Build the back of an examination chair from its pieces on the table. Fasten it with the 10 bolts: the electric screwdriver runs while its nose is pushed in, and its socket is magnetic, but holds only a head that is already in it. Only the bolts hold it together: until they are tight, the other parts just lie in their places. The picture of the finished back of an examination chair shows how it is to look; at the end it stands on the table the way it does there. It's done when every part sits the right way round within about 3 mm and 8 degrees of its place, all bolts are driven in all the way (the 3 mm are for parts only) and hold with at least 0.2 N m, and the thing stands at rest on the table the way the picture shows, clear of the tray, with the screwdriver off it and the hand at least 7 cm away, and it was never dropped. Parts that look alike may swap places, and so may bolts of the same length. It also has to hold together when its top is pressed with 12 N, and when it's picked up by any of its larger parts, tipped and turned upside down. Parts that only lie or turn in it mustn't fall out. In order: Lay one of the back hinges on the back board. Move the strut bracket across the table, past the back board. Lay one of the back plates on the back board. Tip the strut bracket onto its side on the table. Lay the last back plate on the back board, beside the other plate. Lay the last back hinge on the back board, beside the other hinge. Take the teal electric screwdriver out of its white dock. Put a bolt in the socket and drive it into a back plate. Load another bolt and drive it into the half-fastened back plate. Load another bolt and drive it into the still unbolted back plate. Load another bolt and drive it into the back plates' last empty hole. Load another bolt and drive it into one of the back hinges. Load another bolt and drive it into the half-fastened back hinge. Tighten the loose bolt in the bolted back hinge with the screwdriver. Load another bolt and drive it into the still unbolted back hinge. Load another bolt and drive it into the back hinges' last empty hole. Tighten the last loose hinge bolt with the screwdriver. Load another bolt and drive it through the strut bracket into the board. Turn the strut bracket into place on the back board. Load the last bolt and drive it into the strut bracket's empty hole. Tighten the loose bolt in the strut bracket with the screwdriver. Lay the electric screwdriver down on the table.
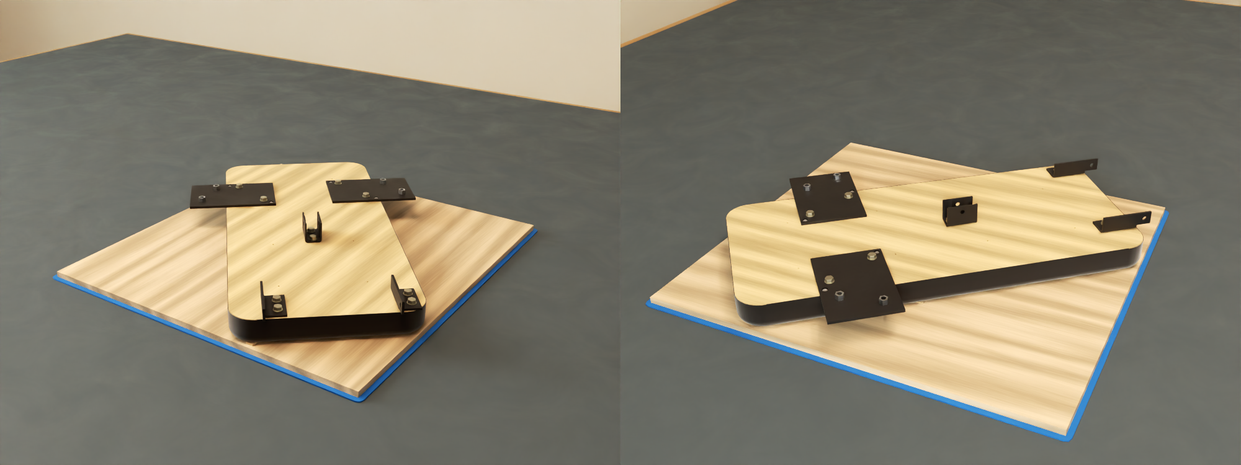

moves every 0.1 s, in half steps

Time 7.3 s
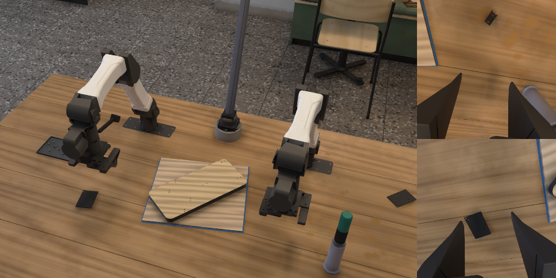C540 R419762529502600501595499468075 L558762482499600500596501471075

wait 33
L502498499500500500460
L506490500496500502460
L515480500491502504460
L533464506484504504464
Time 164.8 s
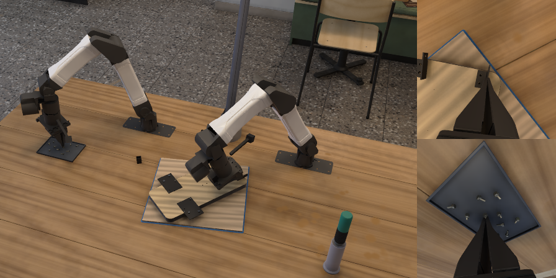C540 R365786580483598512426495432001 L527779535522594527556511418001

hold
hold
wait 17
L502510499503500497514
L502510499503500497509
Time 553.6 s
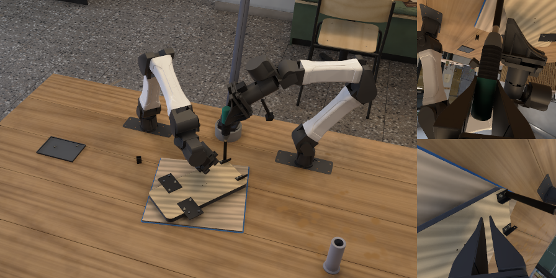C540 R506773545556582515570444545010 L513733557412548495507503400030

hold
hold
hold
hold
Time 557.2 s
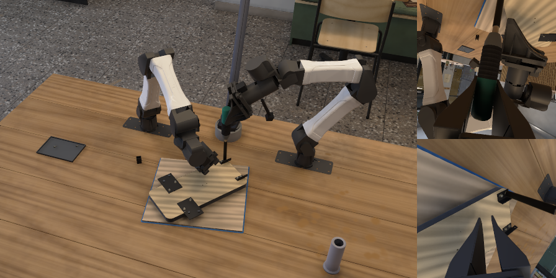C540 R505773544556582515570444545016 L513733558413549495507503400030

R459488469491510504500 L574626500503500445500
R436484455487516505500 L588644499501500435500
R419482444486522508500 L589640501501500435500
R408482443484524509500 L589636501
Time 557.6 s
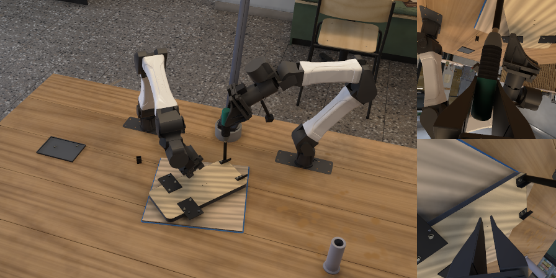C540 R492772536553585504577450539013 L513735558413550497506504400030

R404480444485524510500 L588634499
R400480450486524512500
R397484453486526512500 L589630501
R391484460488526513500
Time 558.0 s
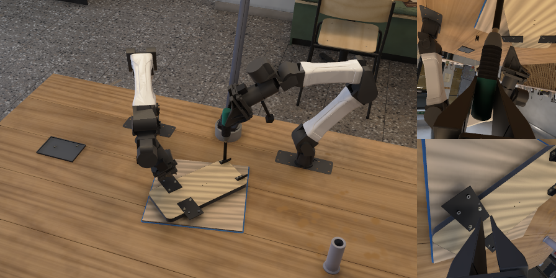C540 R473771527546588489586458528013 L514736558413550497506504400030

R389486467488526513500 L588632499
R386486475491526515500 L588632499500500435500
R386488484491524515500
R384490491493524516500
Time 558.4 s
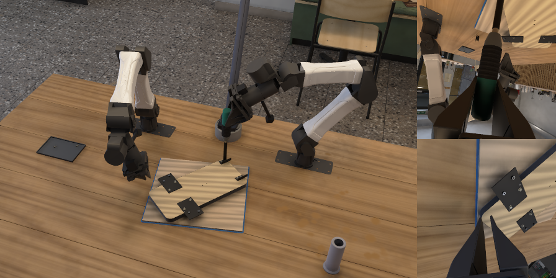C540 R451771523536591479593466514013 L514736558413550497506504400030

R383490498495526515500
R384494506500526515500
R386500512502524514500
R386504516503524514500
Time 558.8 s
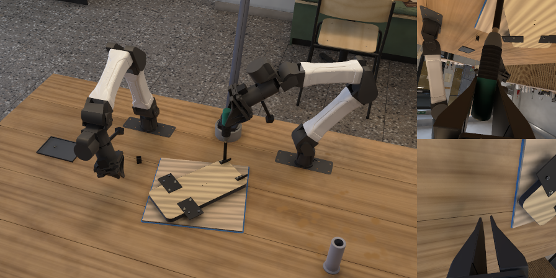C540 R429772524524594474597475497013 L514736558413550497506504400030

R386506523505524513500
R389508530507524512500
R393512539509524511500
R394512547511524511500
